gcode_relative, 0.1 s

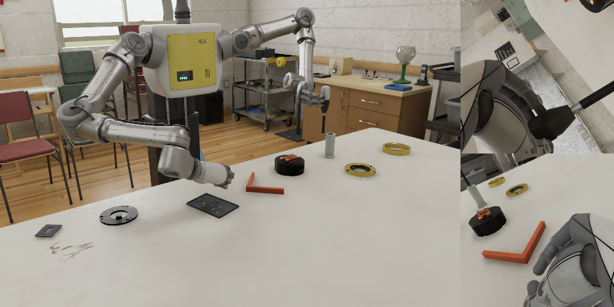R 524 -144 82, -62 48 -63, 65 76 -6, 1, tips 18 38 123, 19 63 124, 7 47 80, -11 44 71. L 456 405 250, 95 30 -11, -29 95 5, 27, tips 15 -27 134, 25 -71 135, 7 -71 135, -11 -70 131. Base. Camera 1480 -739 583, -78 52 -35, 56 83 -2

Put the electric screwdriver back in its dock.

T1 G91 G1 X-5.4 Y-22.1 Z-1.5 A-1.1 B-1.7 C0.3 S1.7
T2 G91 G1 X-0.6 Y12.9 Z1.4 A-0.1 B-0.4 C0.4 S12.6
